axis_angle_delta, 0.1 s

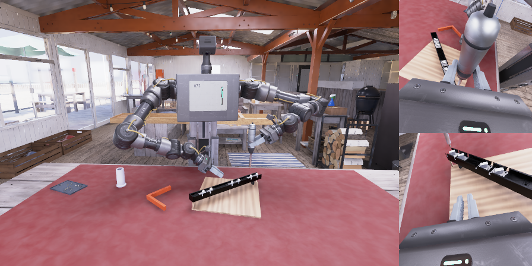R 343 35 54, 21 79 -57, 97 -26 0, 11. L 367 178 219, -8 -87 -48, -100 8 0, 35. Base. Camera 1359 -188 527, -96 11 -24, 11 99 0

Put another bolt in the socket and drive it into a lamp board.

right position: 0.5 1.9 -1.5; rotation: -0.93 0.31 0.18 1.4
left position: 0.8 3.5 -0.5; rotation: 0.79 0.61 0.02 0.1; gripper: 0.0
base: 0.0 0.0 0.0
